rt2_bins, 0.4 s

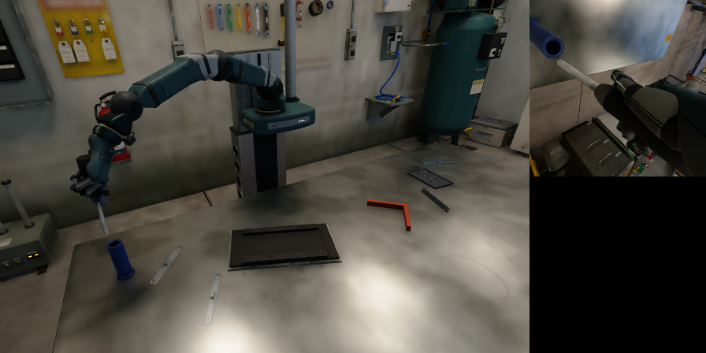R 486 -732 288, -15 -88 -45, 90 7 -43, 0, tips 65 97 77, 22 46 84, 6 38 74. Base. Camera 1212 -543 600, -81 35 -47, 42 91 -5

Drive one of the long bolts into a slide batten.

0 134 133 128 129 128 130 255 128 128 128 128 128 128 128 128 128 128 128 128
